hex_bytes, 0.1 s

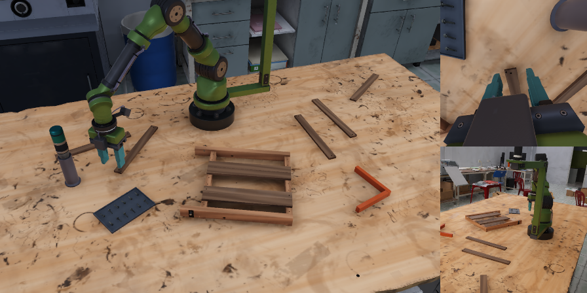R -329 805 908, -1 100 0, -94 0 33, 46. Camera 857, 0 64 77, 100 0 0

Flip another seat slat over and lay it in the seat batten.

80C7E38758197F78008AE
